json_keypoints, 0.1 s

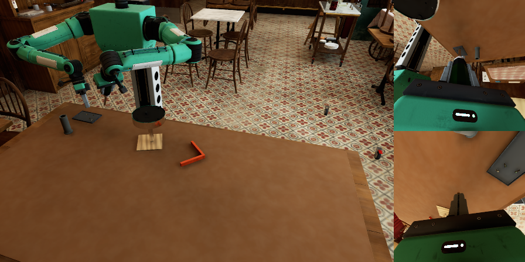R 489 -39 154, 22 30 -93, -78 -52 -35, 2. L 599 192 334, -35 -50 -79, 82 -58 0, 33. Base. Camera 1484 879 864, -78 -23 -59, -29 96 0
{"right": {"points": [463.1, -75.2, 265.3, 497.6, -33.0, 157.8, 480.8, -44.2, 150.2]}, "left": {"points": [641.4, 252.5, 429.1, 620.6, 177.3, 334.2, 577.7, 207.6, 334.1]}, "base": [0.0, 0.0, 0.000]}

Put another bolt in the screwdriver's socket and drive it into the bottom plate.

{"right": {"points": [469.1, -61.6, 273.2, 504.1, -13.2, 168.6, 492.9, -27.5, 160.2]}, "left": {"points": [641.7, 252.8, 430.4, 607.6, 186.8, 335.6, 591.0, 198.5, 335.6]}, "base": [0.0, -0.2, 0.000]}
